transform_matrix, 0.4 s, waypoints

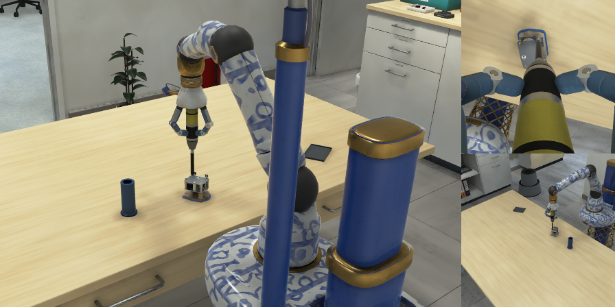R 542 -62 195, -2 -2 -100, -16 -99 2, 29, tips 0 -22 132, 23 12 132, -16 9 132. Base. Camera -744 821 884, 70 -56 -43, -61 -79 3
matrix: 0.987 -0.159 -0.015 0.542 -0.160 -0.987 -0.021 -0.062 -0.012 0.023 -1.000 0.195; gripper: 0.029; thumb: 0.000 -0.022 0.132; index: 0.023 0.012 0.132; middle: -0.016 0.009 0.132
base: 0.000 0.000 0.000

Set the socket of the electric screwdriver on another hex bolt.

matrix: 0.919 -0.395 -0.016 0.541 -0.395 -0.918 -0.020 -0.060 -0.007 0.025 -1.000 0.196; gripper: 0.014; thumb: 0.000 -0.006 0.120; index: 0.004 -0.001 0.117; middle: 0.002 -0.001 0.117
